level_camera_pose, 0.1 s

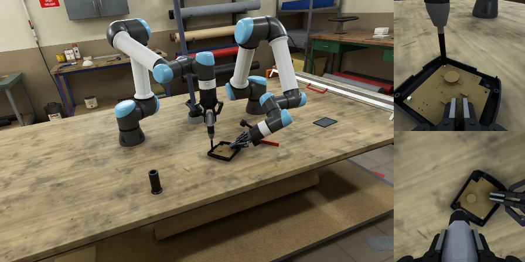R 17 483 1087, 1 100 -1, 100 -1 -2, 31. L 129 648 1106, -86 50 8, 9 -1 100, 6. Camera 684, -4 45 89, 100 9 0
R504621522501600499600499498031 L532662527414550508509499600006

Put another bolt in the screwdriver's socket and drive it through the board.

R504622522500600499600499498022 L532663527414550508509499600008
